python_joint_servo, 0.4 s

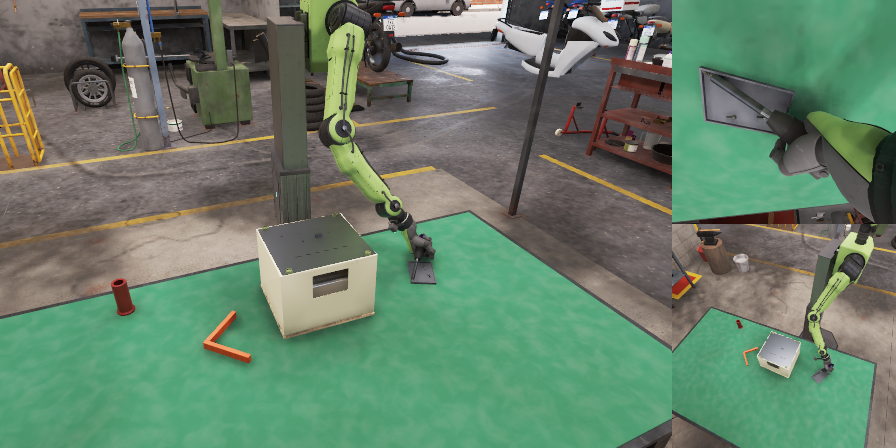R joints -24 31 58 4 -116, 280 -518 41, 83 -53 -18, -1 30 -95, 0, tips 35 64 103, 20 38 68, 6 37 67, -10 34 61. Torso joints 901. Base. Camera -364 -1631 846, 22 84 -49, 97 -25 1
arm.servo_j([-0.412, 0.545, 1.021, 0.067, -2.030])
arm.gripper.move(0.000)
arm.move_thumb(0.035, 0.064, 0.103)
arm.move_index(0.020, 0.038, 0.068)
arm.move_middle(0.006, 0.037, 0.067)
arm.move_ring(-0.010, 0.034, 0.061)
torso.move(0.901)
base.move(0.000, 0.000, 0.000)

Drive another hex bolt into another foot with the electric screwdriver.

arm.servo_j([-0.419, 0.552, 0.997, 0.113, -2.016])
arm.move_thumb(0.034, 0.065, 0.102)
arm.move_index(0.022, 0.047, 0.058)
arm.move_middle(0.006, 0.045, 0.062)
arm.move_ring(-0.010, 0.043, 0.053)
